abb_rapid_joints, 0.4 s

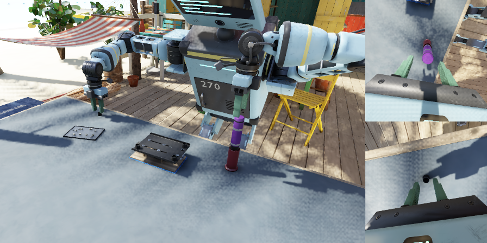R joints 112 101 -95 113 86 -76 9, 337 -554 35, 0 -1 -100, -5 100 -1, 35. L joints 153 43 -99 123 115 -88 -12, 396 164 244, 1 0 -100, -100 0 -1, 64. Torso joints 343. Base. Camera 1109 324 566, -78 -40 -47, -47 88 4
T_ROB_R: MoveAbsJ [111.9,101.3,-94.8,112.7,85.9,-76.1,9.0], vmax, fine, tool0;
T_ROB_R: g_MoveTo 34.5;
T_ROB_L: MoveAbsJ [152.6,43.3,-99.0,123.1,115.5,-88.5,-12.4], vmax, fine, tool0;
T_ROB_L: g_MoveTo 63.9;
Set_torso [343.3];
Set_base [0.0,0.0,0.0];

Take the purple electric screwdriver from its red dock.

T_ROB_R: MoveAbsJ [111.2,101.7,-95.4,113.1,85.5,-74.9,9.1], vmax, fine, tool0;
T_ROB_R: g_MoveTo 33.7;
